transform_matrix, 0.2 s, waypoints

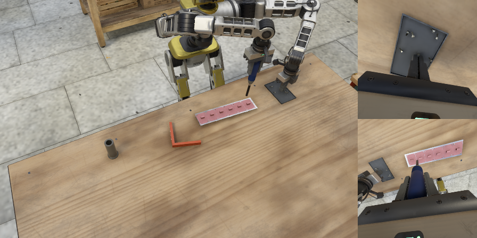R 434 52 1024, 0 0 -100, 0 -100 0, 32. L 399 300 782, -1 0 -100, -23 97 0, 2. Base. Camera 1167 -568 1876, -56 21 -80, 35 94 0
right matrix: 1.000 0.001 -0.002 0.434 0.001 -1.000 0.000 0.052 -0.002 0.000 -1.000 1.024; gripper: 0.032
left matrix: -0.974 -0.226 -0.006 0.399 -0.226 0.974 -0.003 0.300 0.006 -0.001 -1.000 0.782; gripper: 0.002
base: 0.000 0.000 0.000

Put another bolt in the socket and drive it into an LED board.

right matrix: 1.000 0.001 -0.001 0.434 0.001 -1.000 0.001 0.051 -0.001 -0.001 -1.000 1.025; gripper: 0.000
left matrix: -0.949 -0.310 -0.047 0.400 -0.310 0.951 -0.017 0.289 0.050 -0.002 -0.999 0.800; gripper: 0.000
